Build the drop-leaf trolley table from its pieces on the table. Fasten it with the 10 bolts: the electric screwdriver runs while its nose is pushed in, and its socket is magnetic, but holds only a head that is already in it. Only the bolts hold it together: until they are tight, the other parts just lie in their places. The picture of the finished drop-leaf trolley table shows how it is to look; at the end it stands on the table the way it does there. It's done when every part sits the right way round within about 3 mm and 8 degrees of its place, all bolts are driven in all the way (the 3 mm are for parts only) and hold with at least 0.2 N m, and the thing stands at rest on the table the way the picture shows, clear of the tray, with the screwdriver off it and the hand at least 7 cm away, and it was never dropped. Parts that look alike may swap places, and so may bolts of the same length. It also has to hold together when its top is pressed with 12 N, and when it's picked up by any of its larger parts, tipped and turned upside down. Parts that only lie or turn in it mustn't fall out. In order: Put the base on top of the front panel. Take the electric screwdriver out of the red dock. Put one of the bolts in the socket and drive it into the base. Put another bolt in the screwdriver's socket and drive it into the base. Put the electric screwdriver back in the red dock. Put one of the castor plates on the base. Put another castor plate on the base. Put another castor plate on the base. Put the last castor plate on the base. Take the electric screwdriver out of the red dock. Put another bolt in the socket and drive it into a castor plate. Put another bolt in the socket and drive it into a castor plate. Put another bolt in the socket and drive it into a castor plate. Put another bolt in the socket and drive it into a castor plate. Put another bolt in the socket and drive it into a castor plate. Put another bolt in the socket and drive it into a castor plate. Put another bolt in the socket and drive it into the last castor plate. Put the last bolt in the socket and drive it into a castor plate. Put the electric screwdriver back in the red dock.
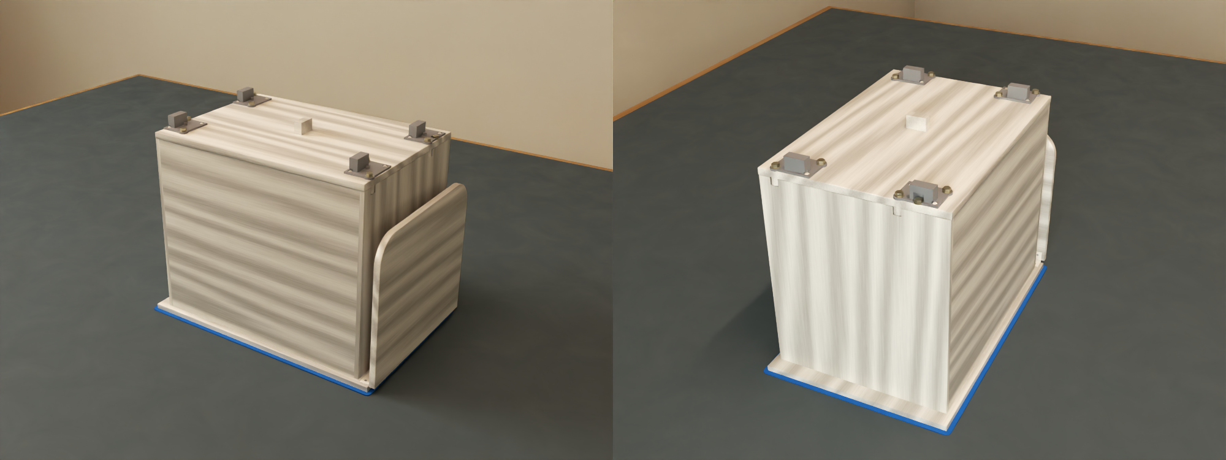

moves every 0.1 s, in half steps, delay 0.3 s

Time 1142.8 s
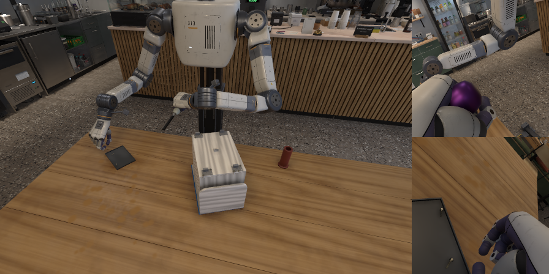C538 R379664437491600499474497403003t518534606i518560608m507544574r491540566l479539560e411619540 L477619451488587547583535457000t536435602i520465571m505465570r491468563l478469561e570610450

R505502502495540498500
R505504502495540498500e559518479
R506504504495542498500e536510487
R506502504495542498500e515504494
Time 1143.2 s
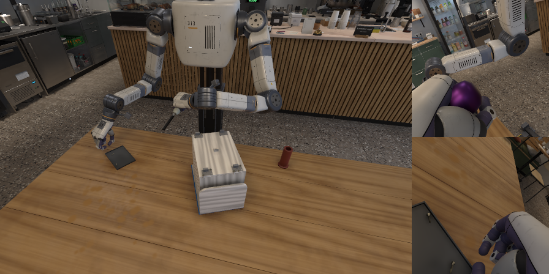C538 R380665437492600498448494415003t518534606i518560608m507544574r491540566l479539560e425624537 L477619451488587547583535457000t536435602i520465571m505465570r491468563l478469561e570610450

R506502504496540500500e502502495
R505504502495540498500e497500493
R505504502495542498500e494500492
R505502502495542498500e493500488
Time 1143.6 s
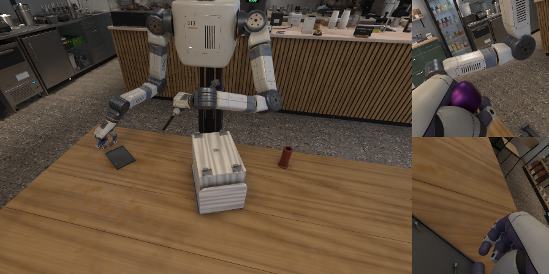C538 R381665438493600496426492434003t518534606i518560608m507544574r491540566l479539560e430626535 L477619451488587547583535457000t536435602i520465571m505465570r491468563l478469561e570610450

R505502502495542498500e501502482
R505502502497540497500e498502481
R506504504497540497500e491500480
R506504504495540498500e493500479
